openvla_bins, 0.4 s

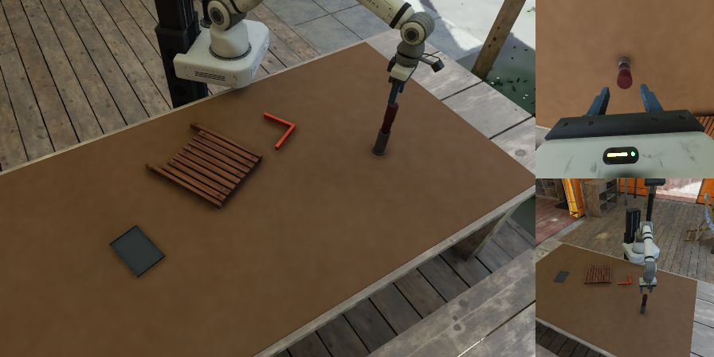R 396 -260 1272, -1 62 78, -54 65 -53, 56. Base. Camera 1849, 1 -62 -78

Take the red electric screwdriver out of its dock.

129 140 142 128 128 128 111 128 128 128
